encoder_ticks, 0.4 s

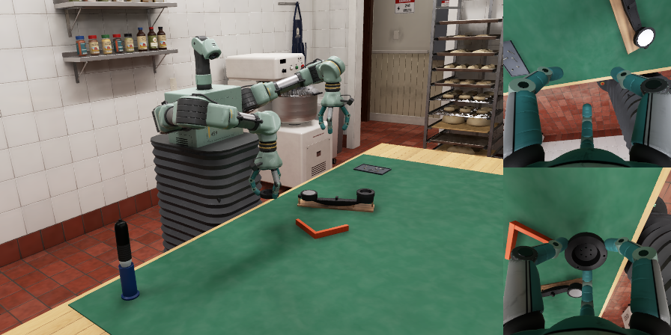R joints 105 31 -111 115 -109 87 79, 437 -122 126, 0 -1 -100, -91 41 0, 59, tips 0 -40 146, 32 19 146, -32 19 146. L joints 119 56 -102 110 -111 118 -57, 439 302 269, 1 0 -100, 34 -94 1, 80, tips 0 48 147, 42 -24 147, -42 -24 147. Torso joints 300. Base. Camera 1341 -1257 671, -62 72 -30, 77 64 -5
3248,2397,787,3355,810,3041,2951,59,0,-40,146,32,19,146,-32,19,146,3397,2686,888,3295,783,3388,1398,80,0,48,147,42,-24,147,-42,-24,147,300,0,0,2048

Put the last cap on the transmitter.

3225,2224,805,3239,840,3018,2824,45,0,-23,142,11,8,139,-11,7,139,3394,2687,888,3297,782,3384,1400,80,0,48,147,42,-24,147,-42,-24,147,303,0,0,2048
